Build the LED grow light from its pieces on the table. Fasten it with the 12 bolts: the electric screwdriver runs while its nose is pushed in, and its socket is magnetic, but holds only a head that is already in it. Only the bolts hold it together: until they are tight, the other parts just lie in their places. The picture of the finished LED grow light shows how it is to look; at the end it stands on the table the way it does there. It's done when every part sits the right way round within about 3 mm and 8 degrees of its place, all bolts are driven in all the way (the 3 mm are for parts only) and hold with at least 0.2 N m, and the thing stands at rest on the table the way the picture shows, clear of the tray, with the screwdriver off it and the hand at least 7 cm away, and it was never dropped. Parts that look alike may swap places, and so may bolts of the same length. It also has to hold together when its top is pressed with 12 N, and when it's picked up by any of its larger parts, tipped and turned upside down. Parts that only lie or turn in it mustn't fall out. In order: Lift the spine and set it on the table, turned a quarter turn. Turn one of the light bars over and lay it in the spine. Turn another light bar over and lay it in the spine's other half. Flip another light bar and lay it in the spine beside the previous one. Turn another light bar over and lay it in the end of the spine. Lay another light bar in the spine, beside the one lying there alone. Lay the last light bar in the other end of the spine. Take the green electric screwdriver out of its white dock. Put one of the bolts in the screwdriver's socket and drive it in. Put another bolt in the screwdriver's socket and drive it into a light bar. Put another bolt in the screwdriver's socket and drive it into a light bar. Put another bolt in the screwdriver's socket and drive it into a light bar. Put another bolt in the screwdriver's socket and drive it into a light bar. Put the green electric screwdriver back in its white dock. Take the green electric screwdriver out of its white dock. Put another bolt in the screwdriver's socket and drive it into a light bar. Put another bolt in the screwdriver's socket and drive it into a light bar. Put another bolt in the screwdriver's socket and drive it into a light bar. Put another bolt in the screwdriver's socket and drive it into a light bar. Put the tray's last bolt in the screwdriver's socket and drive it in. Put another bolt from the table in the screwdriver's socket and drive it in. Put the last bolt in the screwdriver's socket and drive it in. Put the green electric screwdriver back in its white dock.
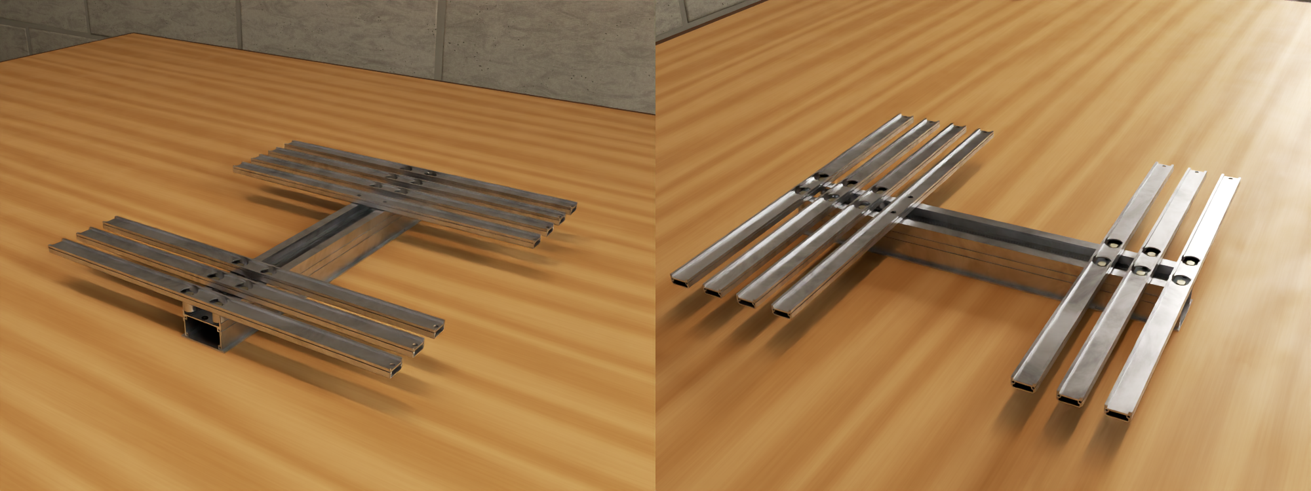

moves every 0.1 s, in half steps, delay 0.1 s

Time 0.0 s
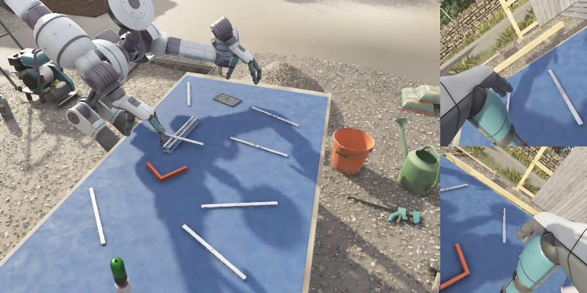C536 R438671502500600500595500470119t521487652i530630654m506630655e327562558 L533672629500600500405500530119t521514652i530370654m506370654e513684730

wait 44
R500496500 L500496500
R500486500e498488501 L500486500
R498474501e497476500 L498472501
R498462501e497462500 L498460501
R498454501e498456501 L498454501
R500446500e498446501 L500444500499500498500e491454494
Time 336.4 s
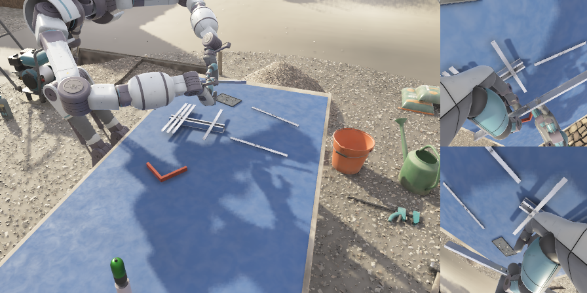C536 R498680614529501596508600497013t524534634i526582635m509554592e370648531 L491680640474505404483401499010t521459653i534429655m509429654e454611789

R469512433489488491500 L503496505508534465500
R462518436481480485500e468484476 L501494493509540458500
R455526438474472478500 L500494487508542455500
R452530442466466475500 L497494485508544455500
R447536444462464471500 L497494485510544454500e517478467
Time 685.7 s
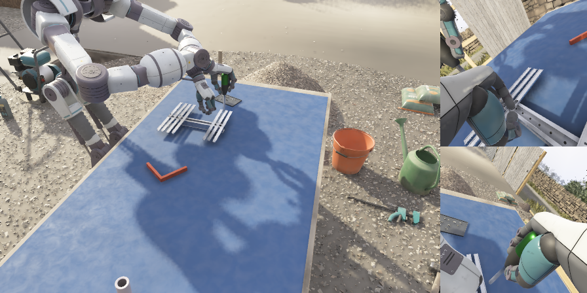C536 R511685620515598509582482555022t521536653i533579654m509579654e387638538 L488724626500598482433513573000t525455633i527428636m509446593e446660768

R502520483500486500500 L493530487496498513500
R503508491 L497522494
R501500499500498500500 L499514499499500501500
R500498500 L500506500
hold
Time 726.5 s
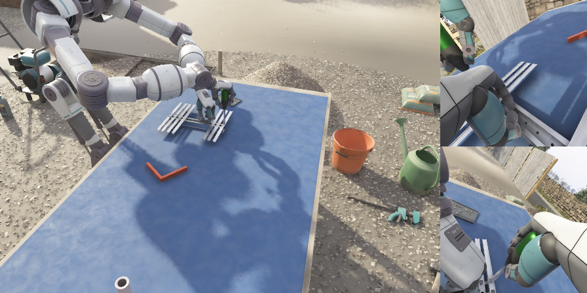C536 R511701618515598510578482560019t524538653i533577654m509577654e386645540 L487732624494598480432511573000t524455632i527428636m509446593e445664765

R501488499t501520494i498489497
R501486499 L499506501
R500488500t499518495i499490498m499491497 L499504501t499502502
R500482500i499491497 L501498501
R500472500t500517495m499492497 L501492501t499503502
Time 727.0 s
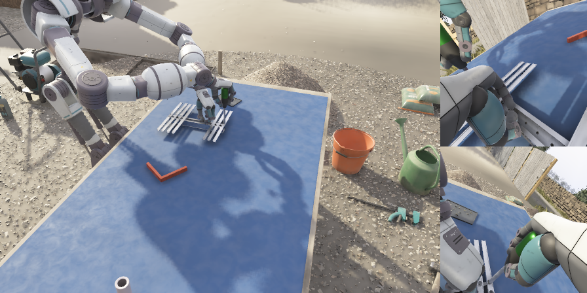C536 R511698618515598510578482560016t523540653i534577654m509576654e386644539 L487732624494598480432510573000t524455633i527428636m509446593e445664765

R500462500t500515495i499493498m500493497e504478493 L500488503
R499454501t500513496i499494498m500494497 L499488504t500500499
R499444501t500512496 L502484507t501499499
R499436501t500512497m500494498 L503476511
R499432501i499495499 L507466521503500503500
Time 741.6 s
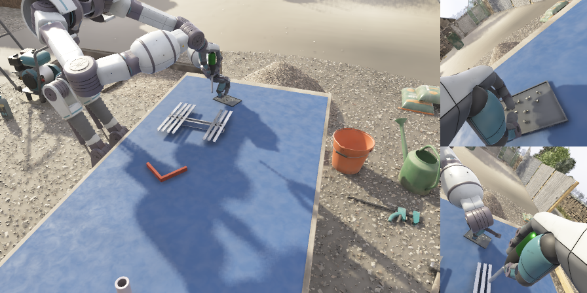C536 R496657622512598514559482578016t524541653i534577654m508576655e383628532 L512733699502600503455504411000t524456634i527428636m509446593e446657772

L508506497500498500500
L510506496
Rt501522492 L510506498
L508504497500498500500
L508504497
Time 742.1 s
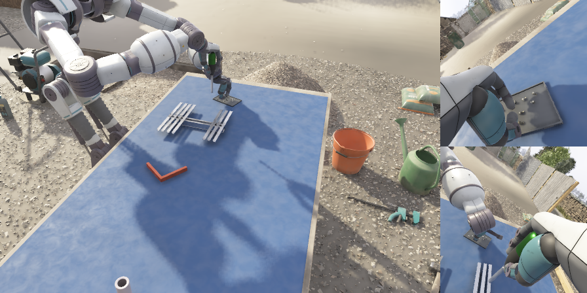C536 R496658622512598514559482578016t524540653i534577654m508576655e383628532 L514735698502600503456504411000t524456634i527428636m509446593e447658769

L508506494
L508508494
L508508497500498500500
L507508498
L504508498
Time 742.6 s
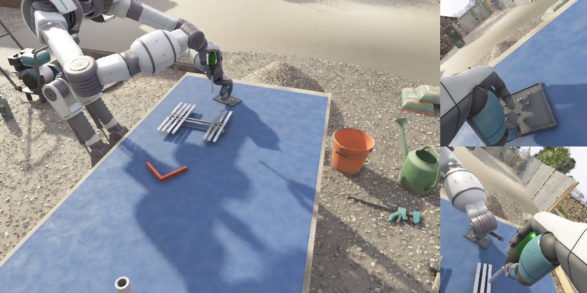C536 R496658622512598514559482578016t524540653i534577654m508576655e383628532 L516737697501600503457504410000t524456634i527428636m509446593e447659767

L501508499
L500508500
L500506500
L500504500
L500502500
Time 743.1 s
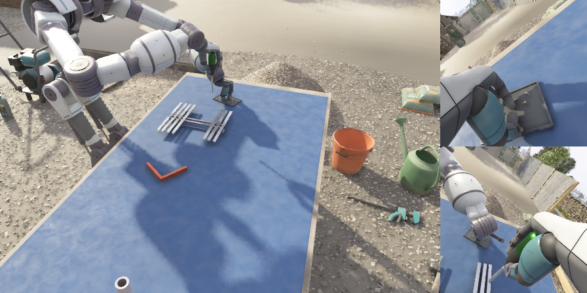C536 R496657622512598514559482578016t524540653i534577654m508576655e383628532 L517738697501600503457504410000t524456634i527428636m509446593e447660766

L500504500
Rt501523492 L500504500
L500504500
hold
L499506499
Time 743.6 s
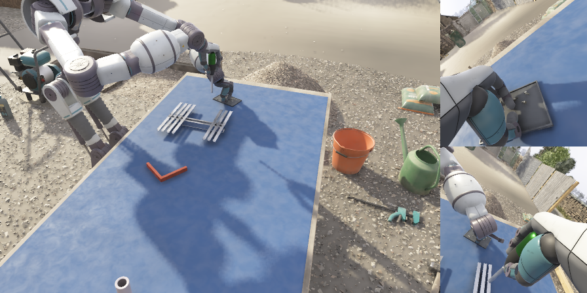C536 R496657622512598514559482578016t524541653i534577654m508576655e383628532 L517739697501600503457504410000t524456634i527428635m509446593e447660766

L500500500
hold
hold
hold
hold
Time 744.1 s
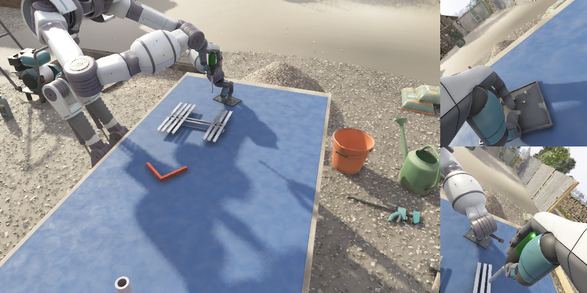C536 R496657622512598514559482578016t524541653i534577654m508576655e383628532 L517739697501600503457504410000t524456634i527427635m509446593e447660766

hold
Li499499500
hold
Rm500491496
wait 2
Rm500490496 L500502500t500498500i500501500
Ri497488496 Lt500495500i500505500
hold
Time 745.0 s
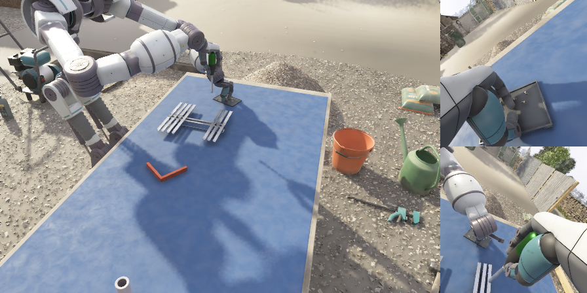C536 R496657622512598514559482578016t524541653i534577654m509577655e383628532 L517739697501600503457504410000t524453633i527429635m509446593e447660766

Lt500496500i500505500
Lt500500499i500501500
Lt500499499i500501500m500500498
Li500501499m500500496
hold
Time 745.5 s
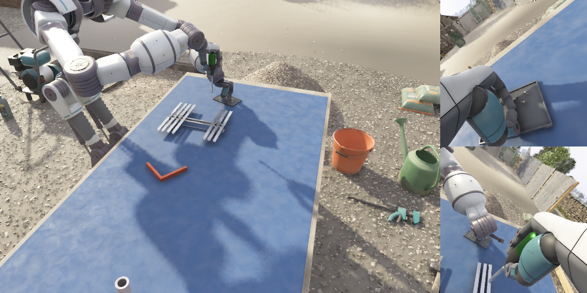C536 R496658622512598514559482578016t524541653i533577654m509577655e383628532 L517739697501600503457504410000t524451633i528433635m509446591e447660766

Lm500500496
Li500501500
Lm500500498
hold
Lm500500499
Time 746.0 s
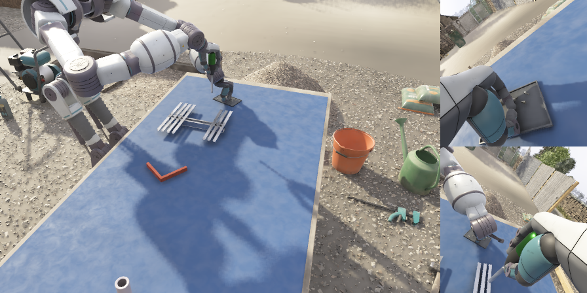C536 R496657622512598514559482578016t524541653i533577654m509577655e383628532 L517739697501600503457504410000t524451633i528433635m509446587e447660766

hold
hold
Lt500497499i500502499
Lt501495498i501504498m500499497
Lt501496498m500500496
L500498500t500498499i500502499m500500497
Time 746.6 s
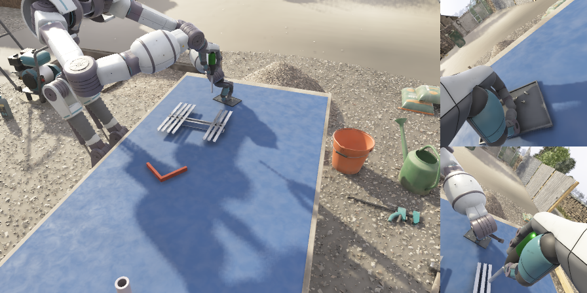C536 R496657622512598514559482578016t524541653i533577654m509577655e383628532 L517739697501600503457504410000t524449632i528434635m509445583e447660766

Lm500500499
L500494500m500500501
L500494500t501498499
L500490500
L499490501
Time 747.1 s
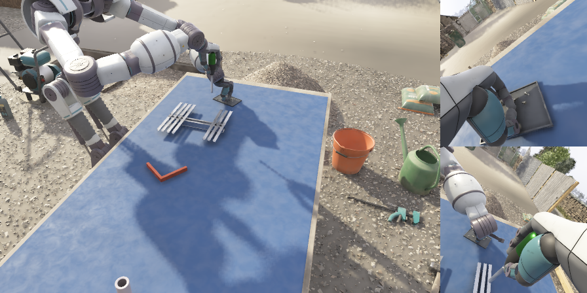C536 R496657622512598514559482578016t524541653i533577654m509577655e383628532 L517738697501600503457504410000t524449633i528434635m509445583e447660766

L500488500
L500490500
hold
Lm500500501
hold
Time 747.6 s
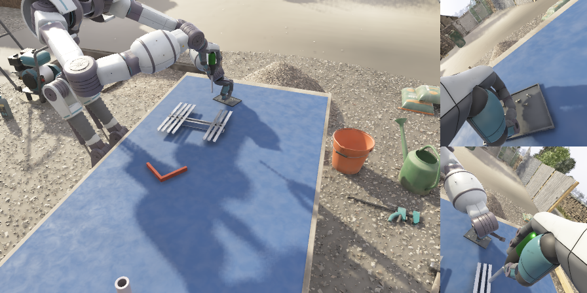C536 R496657622512598514559482578016t524541653i533577654m509577655e383628532 L517736697501600503457504410000t524449633i528434635m509446584e447659766

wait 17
Rt500523492
hold
hold
hold
hold
hold
hold
hold
hold
hold
hold
hold
Ri498489497 L500496500
Rt501523492 L500490500
L500482500
L497474500500502500500
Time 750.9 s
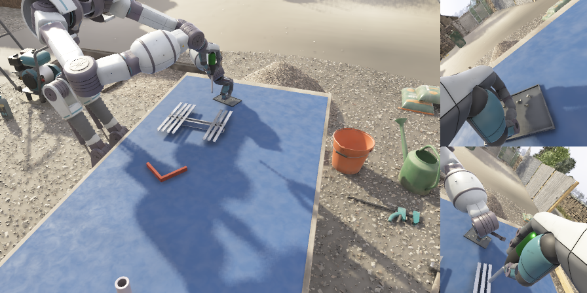C536 R496658622512598514559482578016t524541653i533577655m509577655e383628532 L517735697501600503457504410000t524449633i528434635m509446584e447659767

L497464497500510500500
Rt500522492 L498458496499520501500
L498460490499532501500e505466530
L497464486499544501500
L497468483499554501500
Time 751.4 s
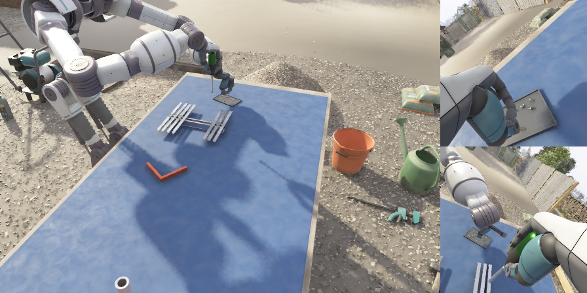C536 R496657622512598514559482578016t524540653i533577655m509577655e383628532 L516725694502600503439503421000t524449633i528434635m509446584e448652773

L495472482499560501500
L494472480499564501500e493464551
L497472480499566501500
L497474480497566503500
L497474480497564503500e485464550
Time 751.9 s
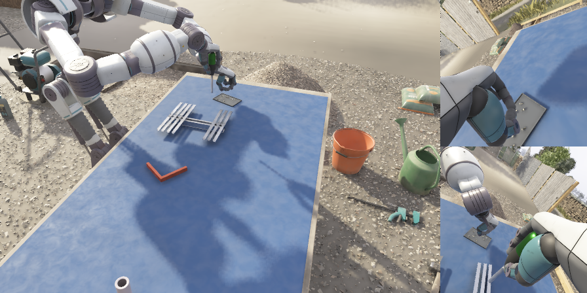C536 R496658622512598514559482578016t524540653i533577655m509577655e383628532 L515718689501600502406502465000t524449633i528434635m509445584e446644785

L494474480500562500500
L494474480503560494500
R500500503500498500500 L493476479508556489500
R502498507500494500500 L492478479514550480500e495480520
R507494515500488500500 L490480479519546471500
